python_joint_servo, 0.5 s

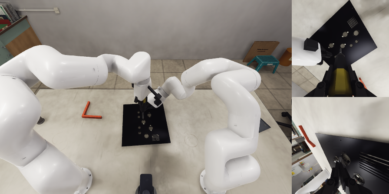R joints 11 34 12 112 58 51 -21, 494 2 42, -25 70 -67, -14 -71 -69, 6. L joints 35 2 6 118 0 61 97, 420 20 211, 0 0 -100, -83 56 0, 33. Camera -82 0 806, 66 0 -75, 0 -100 0
right.servo_j([0.194, 0.600, 0.215, 1.947, 1.018, 0.889, -0.373])
right.gripper.move(0.006)
left.servo_j([0.604, 0.036, 0.107, 2.051, 0.001, 1.056, 1.688])
left.gripper.move(0.033)

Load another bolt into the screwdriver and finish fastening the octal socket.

right.servo_j([0.198, 0.614, 0.215, 1.945, 1.018, 0.881, -0.373])
left.servo_j([0.605, 0.043, 0.109, 2.059, 0.000, 1.041, 1.692])
left.gripper.move(0.000)
